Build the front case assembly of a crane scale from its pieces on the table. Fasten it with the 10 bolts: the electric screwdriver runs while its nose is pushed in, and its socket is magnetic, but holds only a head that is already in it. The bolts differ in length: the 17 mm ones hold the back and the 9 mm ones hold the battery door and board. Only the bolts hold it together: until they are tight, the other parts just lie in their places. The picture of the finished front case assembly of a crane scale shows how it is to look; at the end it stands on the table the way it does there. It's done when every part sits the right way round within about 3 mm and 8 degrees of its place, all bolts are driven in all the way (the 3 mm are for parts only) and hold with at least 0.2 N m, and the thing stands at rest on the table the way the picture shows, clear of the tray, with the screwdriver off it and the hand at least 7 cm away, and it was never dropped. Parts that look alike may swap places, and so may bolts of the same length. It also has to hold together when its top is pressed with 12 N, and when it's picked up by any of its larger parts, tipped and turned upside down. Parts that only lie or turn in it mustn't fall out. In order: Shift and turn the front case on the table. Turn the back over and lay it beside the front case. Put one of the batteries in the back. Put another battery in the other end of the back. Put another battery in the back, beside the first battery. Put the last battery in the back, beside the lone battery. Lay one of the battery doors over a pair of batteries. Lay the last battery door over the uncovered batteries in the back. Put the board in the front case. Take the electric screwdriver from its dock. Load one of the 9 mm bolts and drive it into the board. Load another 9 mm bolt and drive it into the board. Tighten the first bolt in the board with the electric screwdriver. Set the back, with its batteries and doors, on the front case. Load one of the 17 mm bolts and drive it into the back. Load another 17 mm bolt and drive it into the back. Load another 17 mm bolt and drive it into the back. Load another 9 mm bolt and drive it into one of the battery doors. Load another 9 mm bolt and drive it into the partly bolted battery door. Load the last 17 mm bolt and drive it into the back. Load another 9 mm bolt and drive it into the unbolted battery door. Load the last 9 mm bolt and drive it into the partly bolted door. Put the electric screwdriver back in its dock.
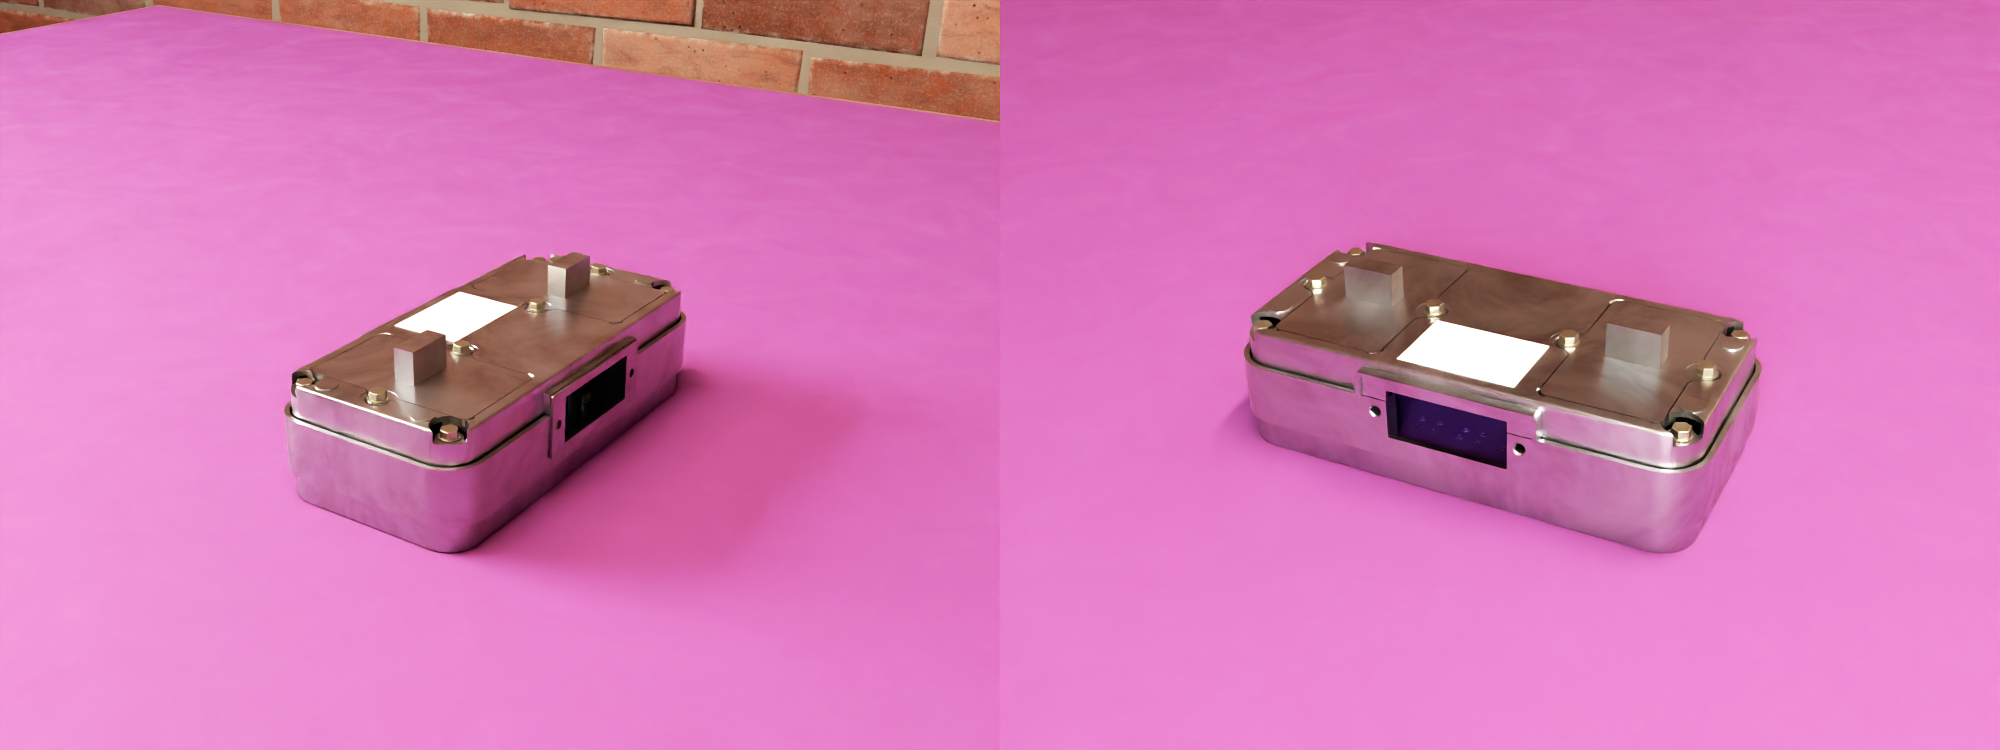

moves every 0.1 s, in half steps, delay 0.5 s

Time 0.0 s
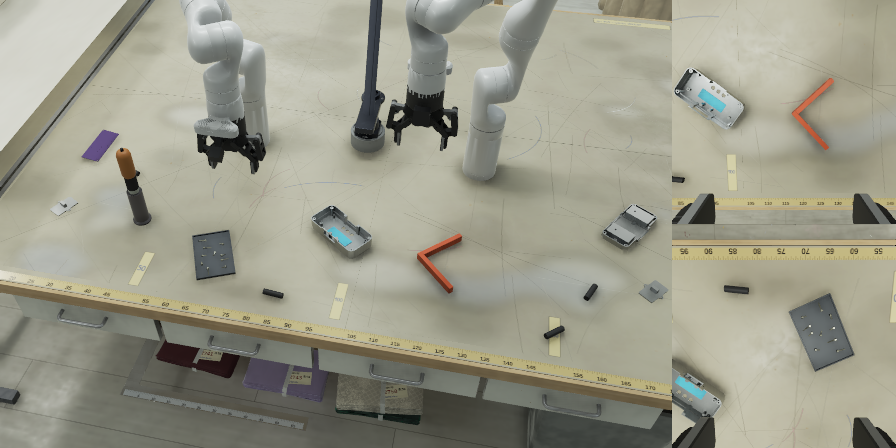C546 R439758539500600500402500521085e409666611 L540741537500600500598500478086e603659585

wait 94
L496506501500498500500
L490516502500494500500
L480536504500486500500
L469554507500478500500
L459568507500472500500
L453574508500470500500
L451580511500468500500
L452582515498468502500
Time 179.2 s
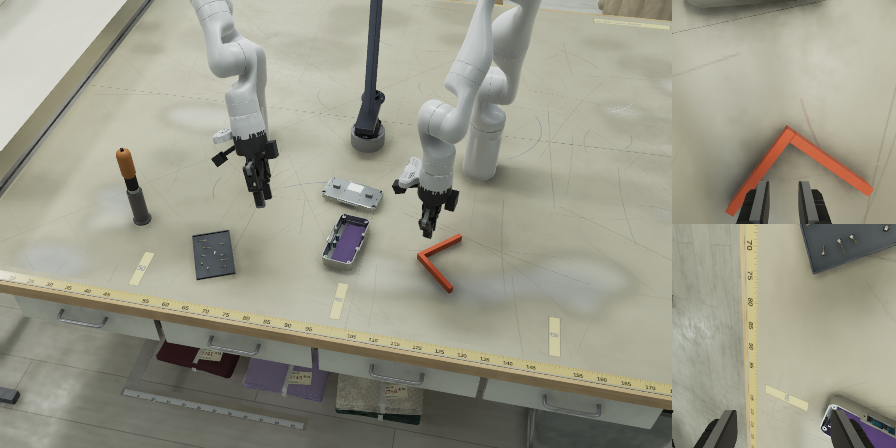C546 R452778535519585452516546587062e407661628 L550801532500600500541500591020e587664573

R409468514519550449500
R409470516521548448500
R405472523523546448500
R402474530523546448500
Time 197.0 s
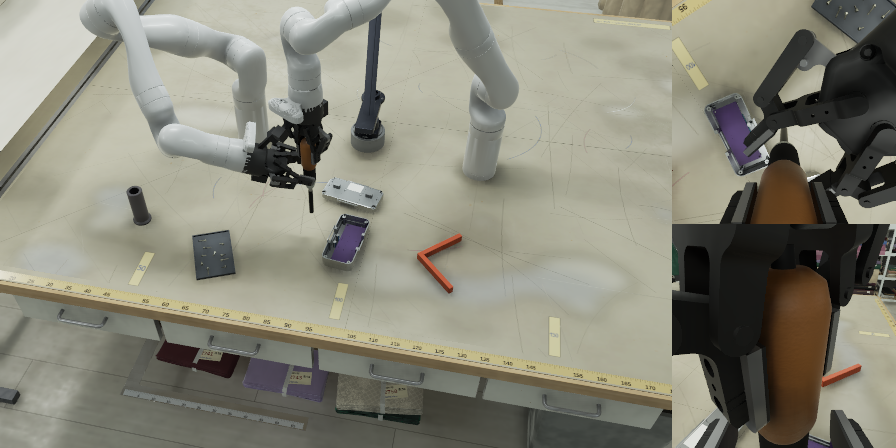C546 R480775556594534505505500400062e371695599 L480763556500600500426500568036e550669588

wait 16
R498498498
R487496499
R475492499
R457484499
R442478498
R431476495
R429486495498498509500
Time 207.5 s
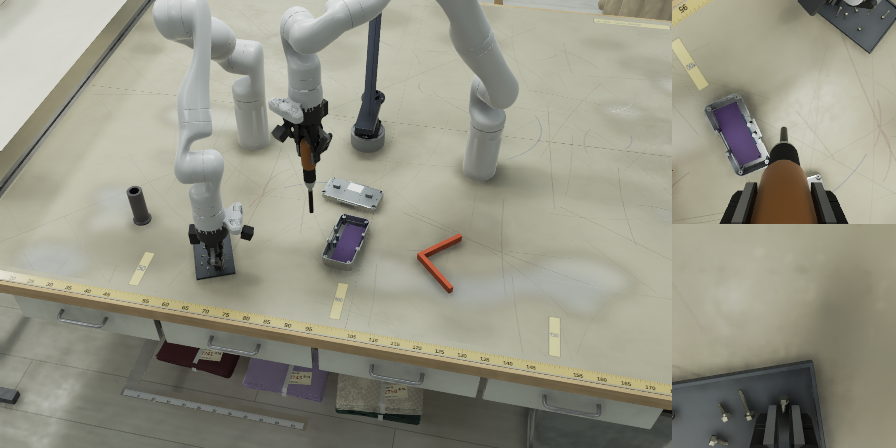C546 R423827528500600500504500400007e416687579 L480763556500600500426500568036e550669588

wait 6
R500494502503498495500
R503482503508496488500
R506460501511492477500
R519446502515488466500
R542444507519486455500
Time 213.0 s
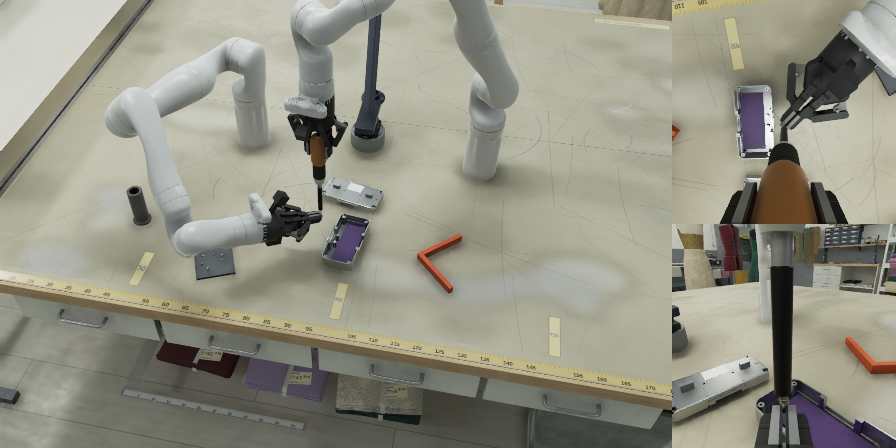C546 R483805548586524546547500412002e381739564 L486754549500600500407500537036e554667589

hold
hold
hold
hold
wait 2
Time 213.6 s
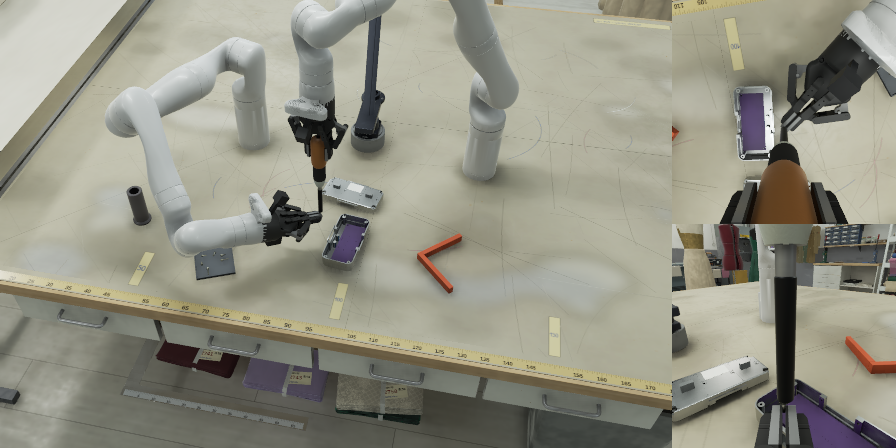C546 R483805548586525546547500412002e381738565 L486755549500600499407500537036e554667589

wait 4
L498500502
hold
L497500503
hold
L500500500
L502500498
hold
hold
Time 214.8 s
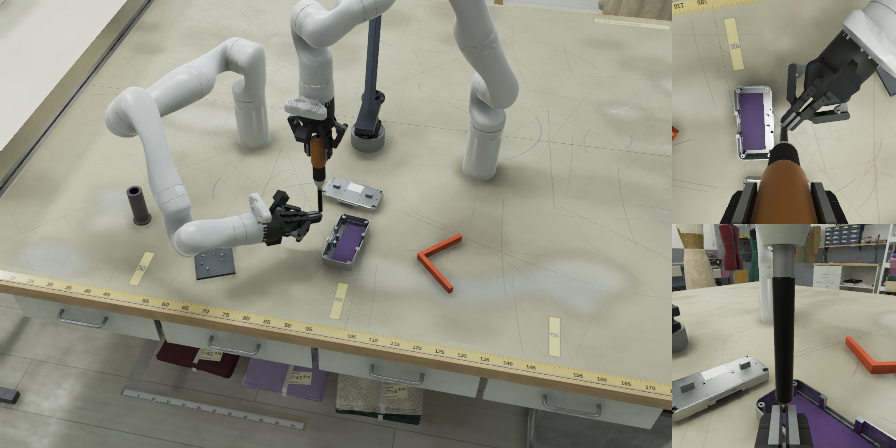C546 R483805548586525546547500412002e381738565 L486755549500600499407500536036e554667589

R500500500500500498500
hold
hold
R500498500 L500498500
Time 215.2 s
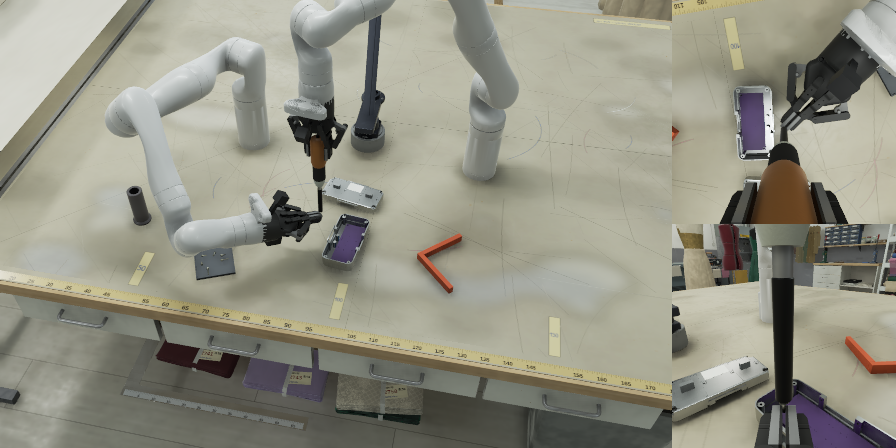C546 R483805548586525545547500412002e381738565 L486755549500600499407500537036e554667589

hold
hold
hold
hold
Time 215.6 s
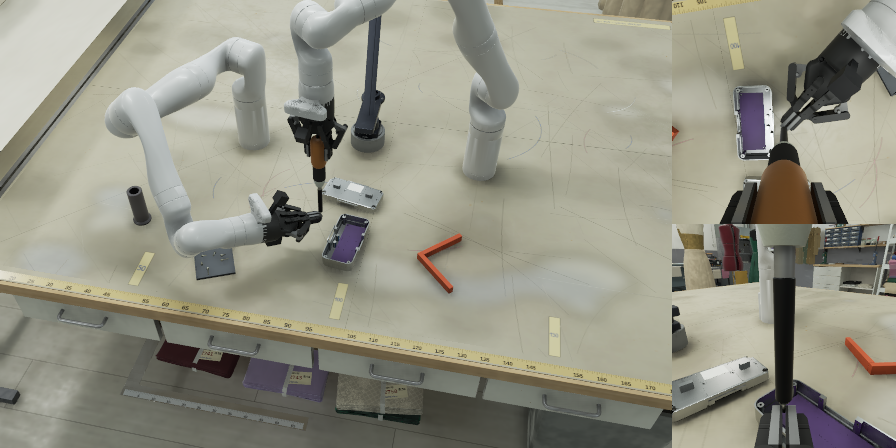C546 R483805548586524545547500412002e381739565 L486755549500600500407500537036e554667589

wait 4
L500500500500492500500
L500500500500470500500
L500500498500450500500
L500500498500442500500
L500500500500442500500
L500500502498444500500
L500498500498452500500
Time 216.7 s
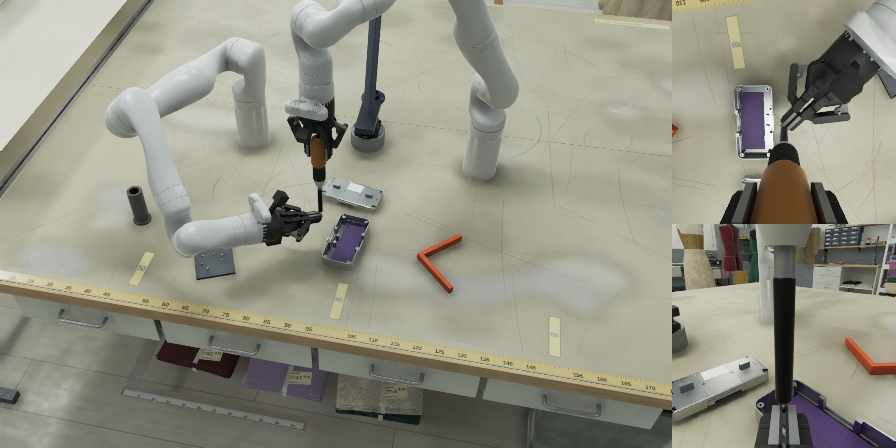C546 R483805548586524545547500412002e381739565 L486755549500600500405500532036e554667589

L500498500500474500500
hold
hold
hold
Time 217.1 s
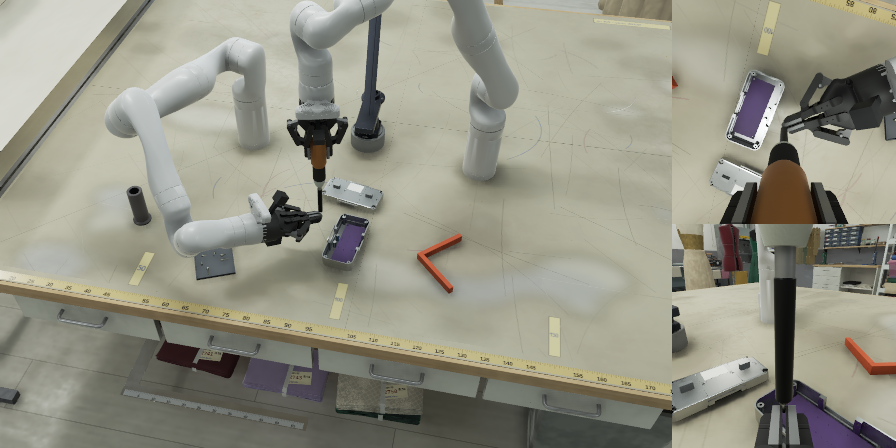C546 R483805548586524545547500412002e380739565 L486755549500600500401500490036e552667591

hold
hold
hold
hold
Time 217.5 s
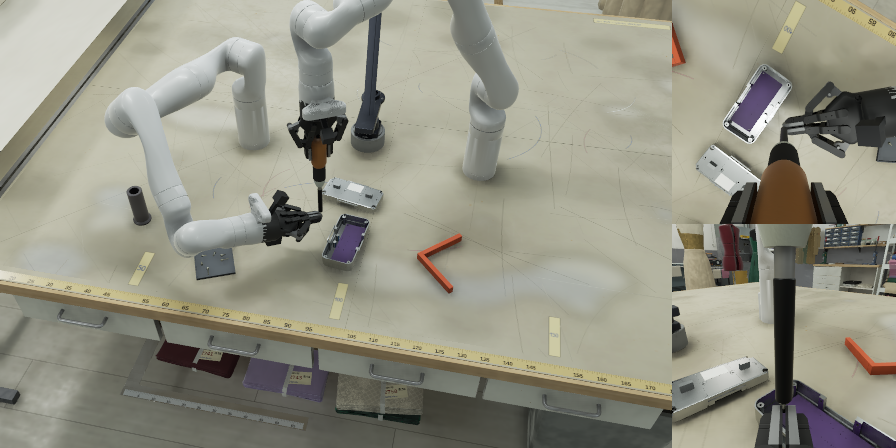C546 R483805548586524545547500412002e381739565 L486755549500600500404500473036e552667592

hold
hold
hold
hold
hold
hold
L500500500
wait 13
L500500500500496500500
L500500500500478500500
L498500500500456500500
L498498500500446500500
L498498500500444500500
L500498500500442500500
L500498500500446500500
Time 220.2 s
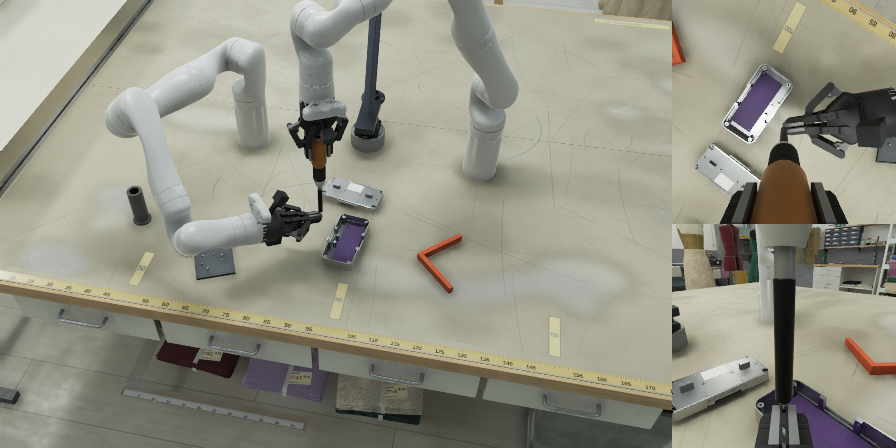C546 R483805548586524545547500412002e381739565 L486755549500600500404500470036e552667592

L500496500500466500500
L500496500500486500500
hold
L500498500
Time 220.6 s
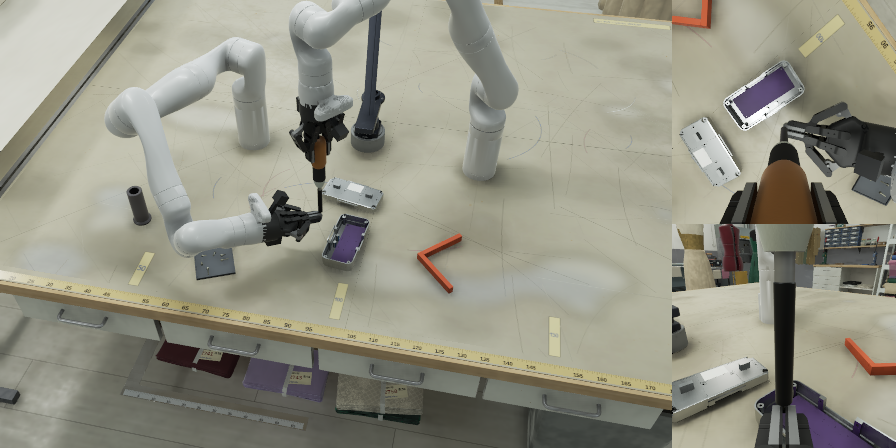C546 R483805548586524545547500412002e381739565 L486756550500600500427500431036e550668595

hold
hold
hold
hold
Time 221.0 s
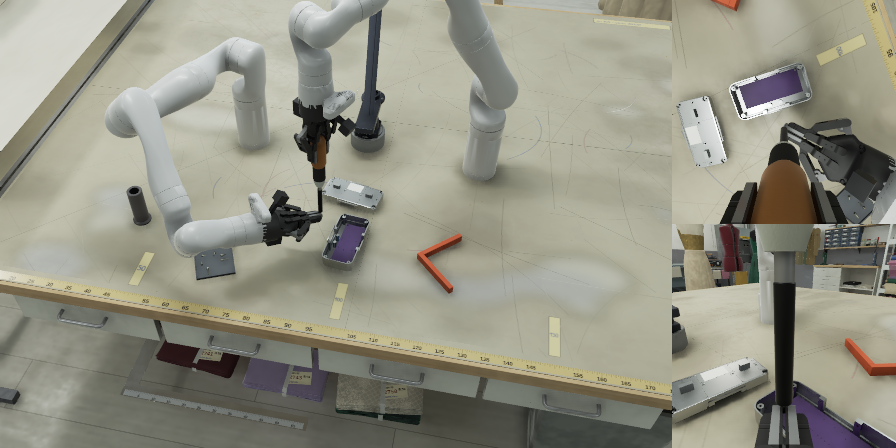C546 R483805548586524545547500412002e381739565 L486756550501600500439500420036e549668595

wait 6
R500502500500500502514
R500502500500500502506
hold
hold
hold
L502498502
L505498503
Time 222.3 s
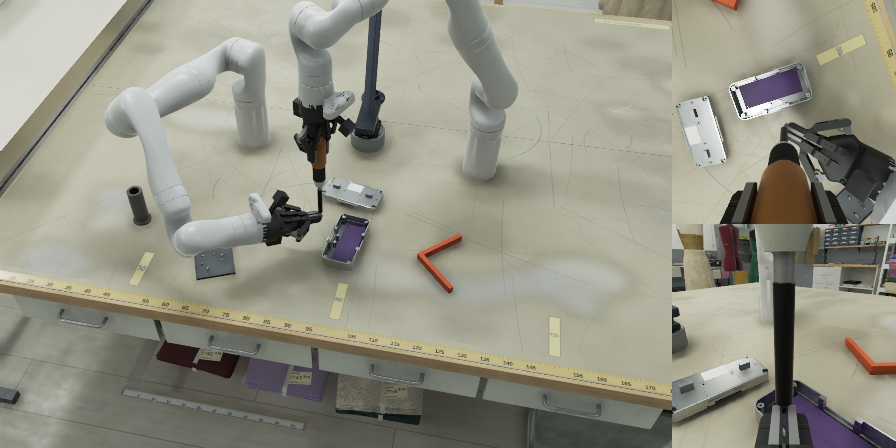C546 R483805548586525545547500412009e381739565 L486756550500600500439500421036e549668595

R497500495495498503500 L507496505
R493500487489494506533 L510494506
R486502472479488515500e525468492 L521498512
R477506460471482525500 L535506521
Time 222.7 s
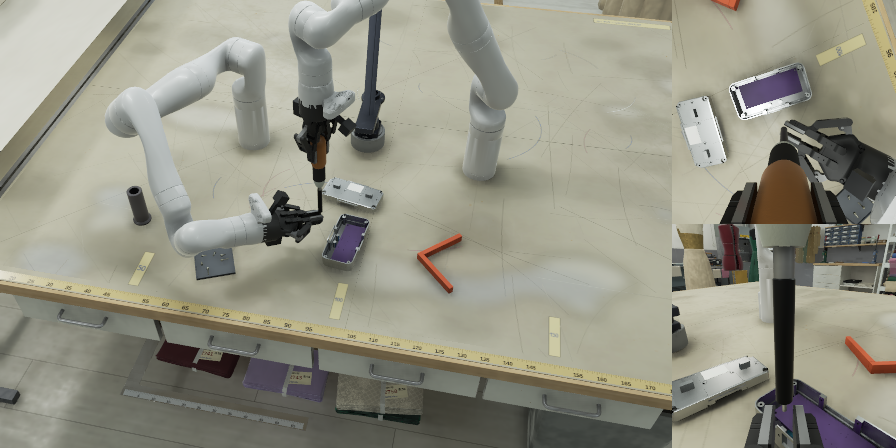C546 R483805548586525545547500412012e381738564 L486756550500600500439500421036e549668595

R482502453462474531500 L548524531
R496506456457468536500 L552544542
R519508463457464538500 L552556542
R534510470458462540500 L545554535
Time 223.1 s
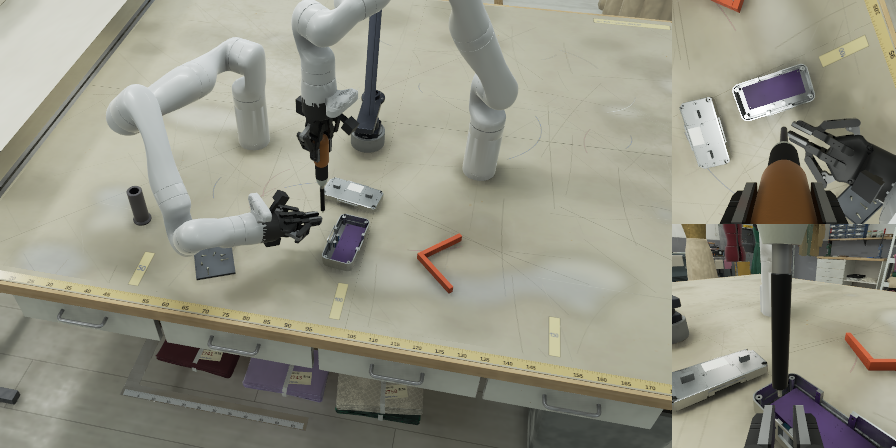C546 R482806546583530546549497413020e382736564 L488755551500600500439500421036e551667596

R550510477460458540500 L529542518
R561508479464458541500 L512534510
R561516487469460537500 L502522502
R558524493474464532540 L500518500
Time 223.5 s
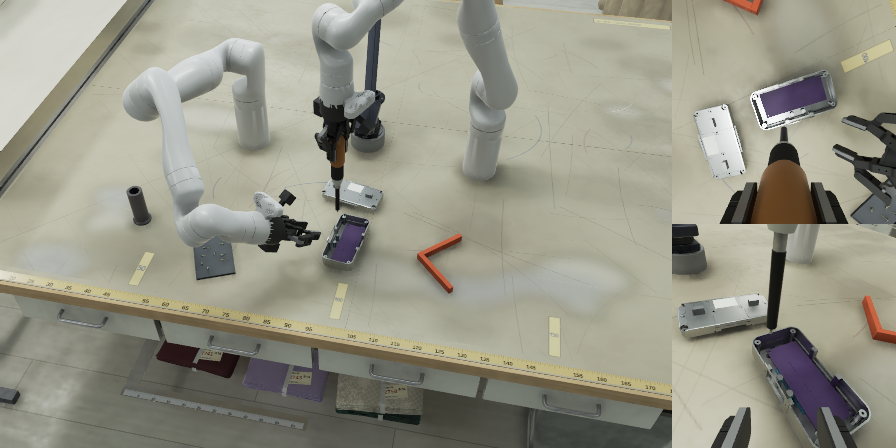C546 R480807536560564547570487430045e401720561 L499764559500600500439500421036e561661602

R539534502482476522500 L500512500
R521536512492490512500e534506499
R503536514
R503530514500500500500
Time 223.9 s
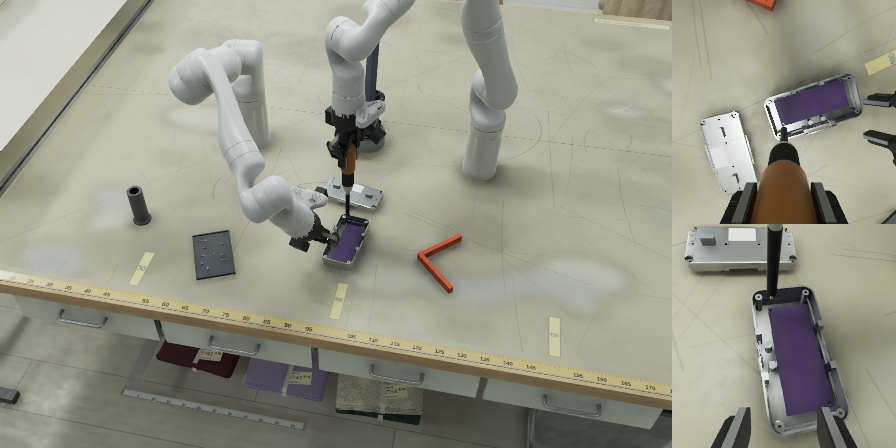C546 R490809532530586541588492454045e422712559 L503772562500600500439500421036e562661603

R504514507
hold
R500502500
hold
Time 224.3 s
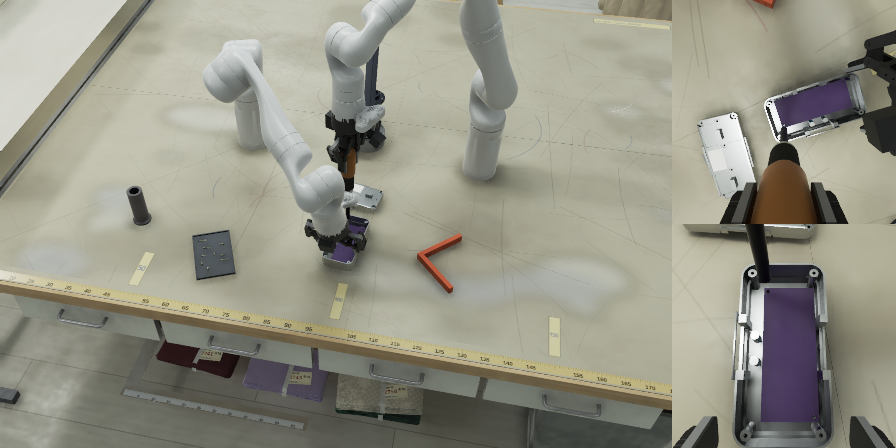C546 R497816533512593535594501467085e440710559 L503774562500600500439500421036e561661603

hold
hold
hold
hold
hold
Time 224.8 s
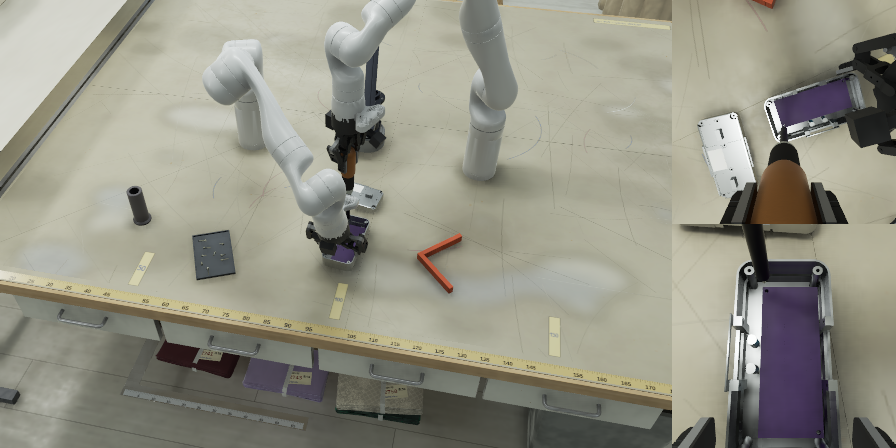C546 R497819534512593535594500467085e440711559 L503774562500600500439500421036e561661603

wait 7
R500504502
R499512504
R501520506
R503526505
R503524505
R501520506
R501512504
R500506502
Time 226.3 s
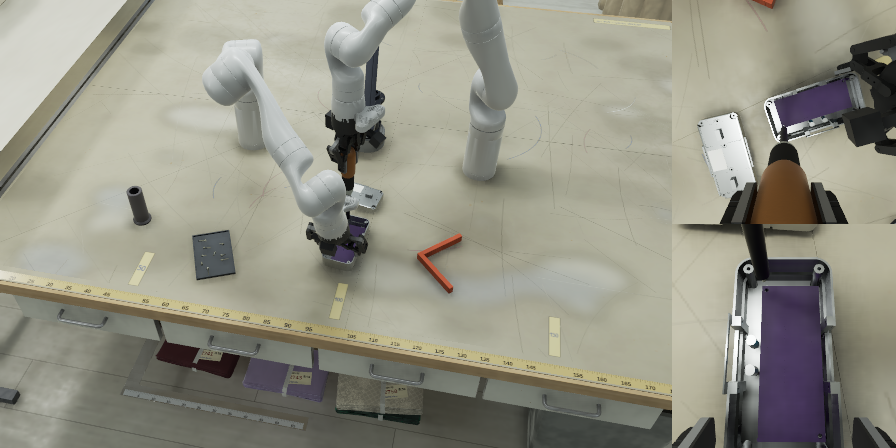C546 R497821535512593535594500467085e440712558 L503774562500600500439500421036e561661603

hold
hold
R500500500500500500485
hold
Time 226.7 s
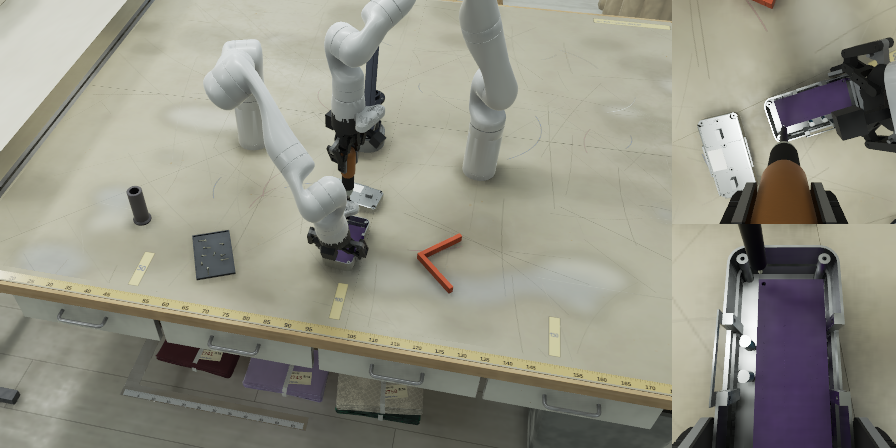C546 R498825536512593535594500467085e441714558 L503774562500600500439500421036e561661603

hold
hold
hold
hold
hold
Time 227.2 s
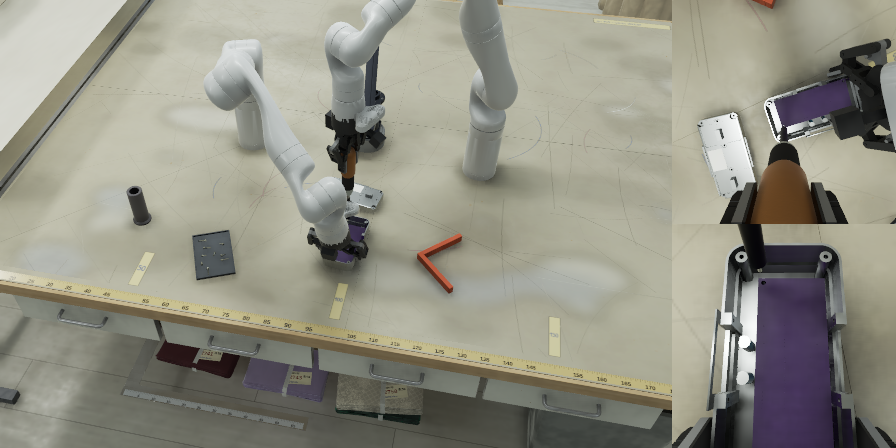C546 R498826536512593535594500467085e441714558 L503774562500600500439500421036e561661603

R500504500
R500508500
R498514502
R498516502
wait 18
L500500500
L500506498
L502512498
L502514500
L500510500
L498508498
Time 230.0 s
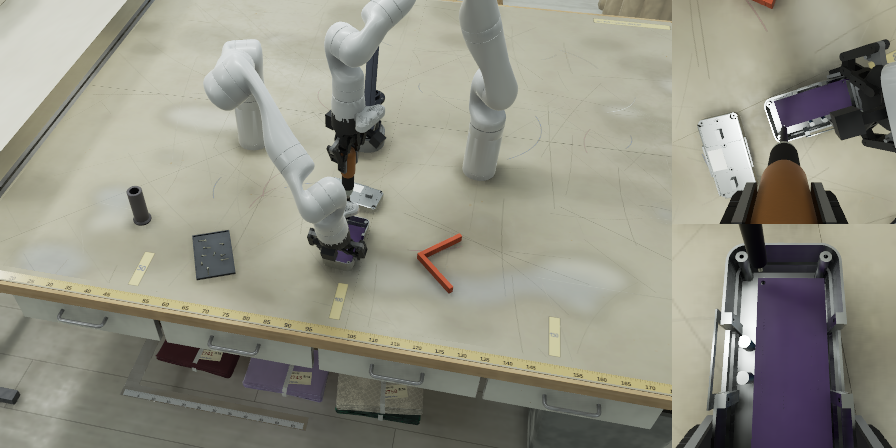C546 R498826536512593535594500467079e441714558 L503774562500600500439500421036e561661603

L500508500
L500506500
L500504500
hold
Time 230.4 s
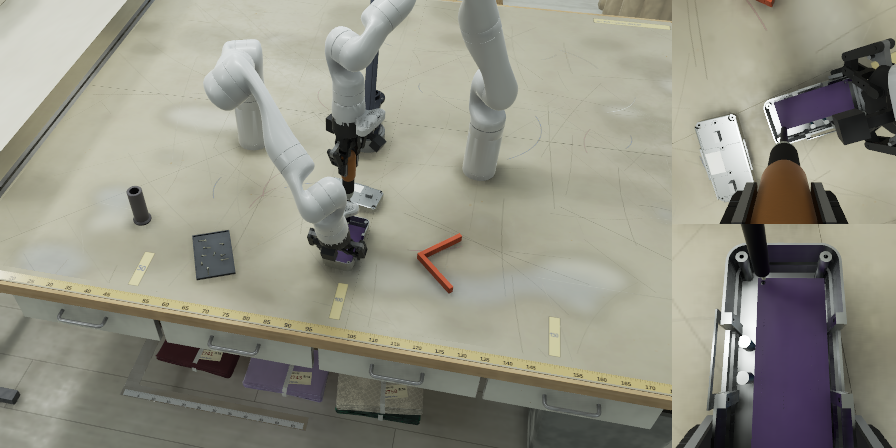C546 R498826536512593535595500467079e441714558 L503777562500600500439500421036e560661602

hold
hold
hold
hold
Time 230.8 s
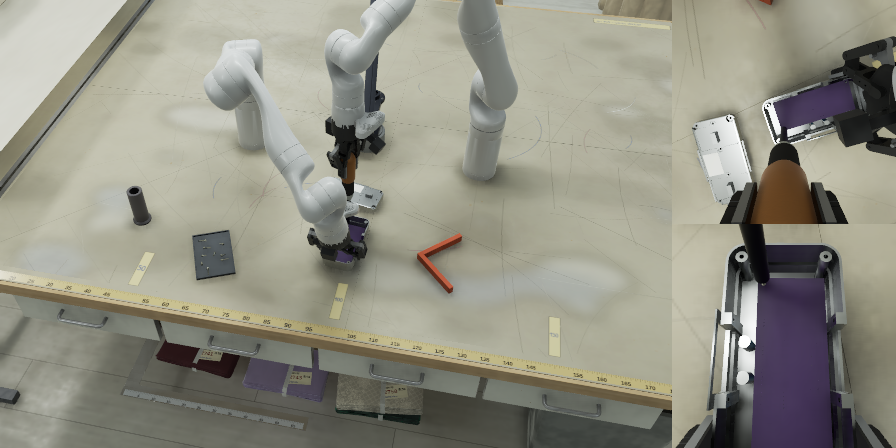C546 R498826536512593535595500467079e441714558 L503778562500600500439500421036e559662602

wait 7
L502502502
hold
L501500504
hold
hold
L500500498
hold
L497500497
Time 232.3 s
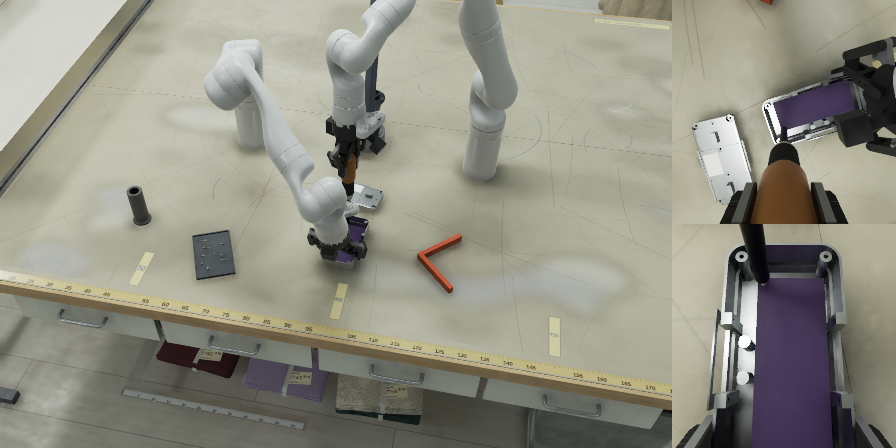C546 R498826536512593535595500467079e441714558 L503778562500600500439500421036e560662602

hold
L500498498
hold
hold
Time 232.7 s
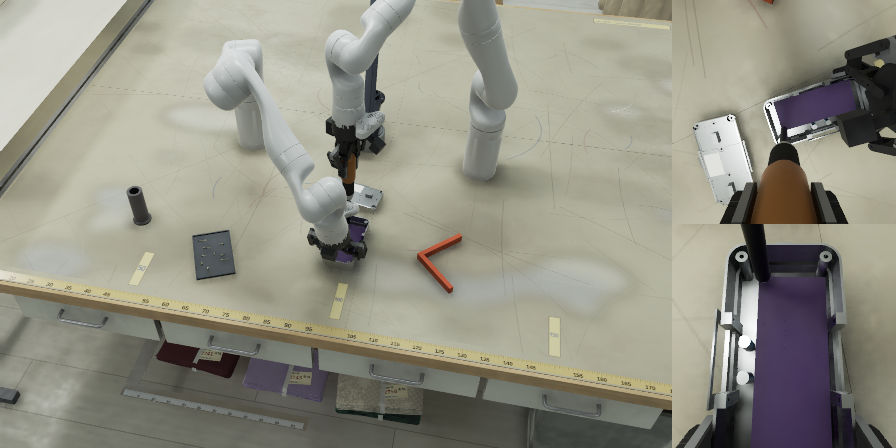C546 R498826536512593535595500467079e441714558 L503779562500600500439500421036e559662602

hold
hold
hold
hold
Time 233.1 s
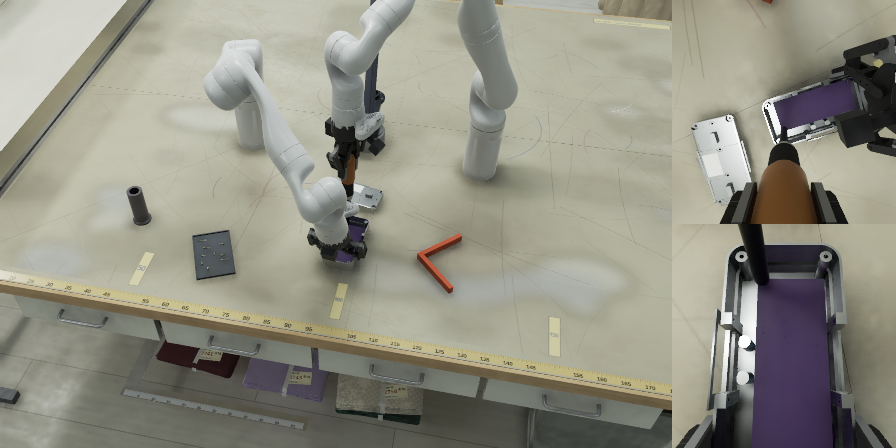C546 R498826536512593535595500467079e441714558 L503779562500600500439500421036e559662602

hold
hold
hold
hold
L500500500
L500502502
L500504502
L500504502
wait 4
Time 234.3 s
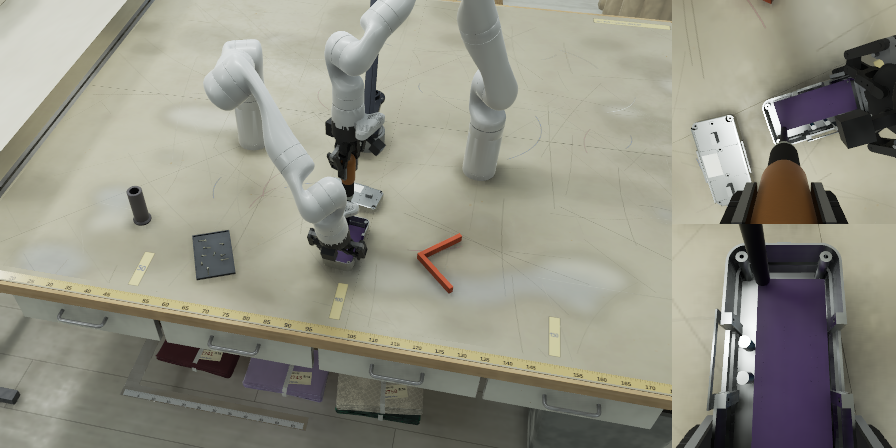C546 R498826536512593535595500467079e441714558 L503779562500600500439500421036e559662602

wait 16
L502502502
L503502503
hold
hold
L500502500
L500504498
hold
